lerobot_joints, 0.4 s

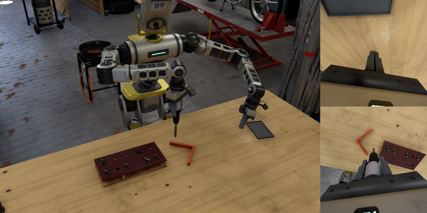R joints 101 24 -91 94 -80 93 40, 446 -63 1033, 1 0 -100, 50 -87 0, 34. L joints 51 63 -64 87 -90 74 80, 445 333 826, 0 -29 -96, 88 -45 13, 2. Torso joints 418. Base. Camera 1428 -606 1794, -76 36 -55, 42 91 0
{"right_j1.pos": 101.0, "right_j2.pos": 24.4, "right_j3.pos": -90.8, "right_j4.pos": 94.3, "right_j5.pos": -80.3, "right_j6.pos": 92.5, "right_j7.pos": 40.2, "right_grip.pos": 31, "left_j1.pos": 50.9, "left_j2.pos": 62.9, "left_j3.pos": -63.5, "left_j4.pos": 87.1, "left_j5.pos": -90.4, "left_j6.pos": 74.2, "left_j7.pos": 79.8, "left_grip.pos": 2, "t1.pos": 417.7, "forward.pos": 0.0, "left.pos": 0.0, "turn_left.pos": 0.0}

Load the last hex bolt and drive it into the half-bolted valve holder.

{"right_j1.pos": 101.1, "right_j2.pos": 24.4, "right_j3.pos": -90.7, "right_j4.pos": 94.9, "right_j5.pos": -80.5, "right_j6.pos": 92.4, "right_j7.pos": 40.9, "right_grip.pos": 22, "left_j1.pos": 48.3, "left_j2.pos": 60.1, "left_j3.pos": -61.0, "left_j4.pos": 89.6, "left_j5.pos": -84.1, "left_j6.pos": 70.7, "left_j7.pos": 57.3, "left_grip.pos": 0, "t1.pos": 420.2, "forward.pos": 0.0, "left.pos": 0.0, "turn_left.pos": 0.0}
